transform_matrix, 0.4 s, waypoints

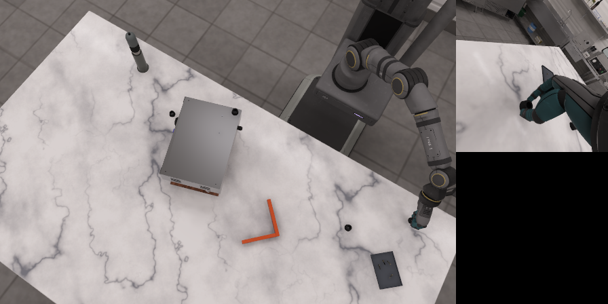R 500 438 794, 0 0 -100, 97 25 0, 9, tips 13 24 104, 13 53 105, 5 38 54. Base. Camera 994 -10 2072, -27 -17 -95, -54 84 0
matrix: -0.255 0.967 0.003 0.500 0.967 0.255 0.000 0.438 -0.001 0.003 -1.000 0.794; gripper: 0.009; thumb: 0.013 0.024 0.104; index: 0.013 0.053 0.105; middle: 0.005 0.038 0.054
base: 0.000 0.000 0.000

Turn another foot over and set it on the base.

matrix: -0.255 0.967 0.003 0.499 0.967 0.255 -0.001 0.439 -0.001 0.002 -1.000 0.794; gripper: 0.000; thumb: 0.014 0.030 0.103; index: 0.014 0.047 0.104
base: 0.002 -0.003 0.000
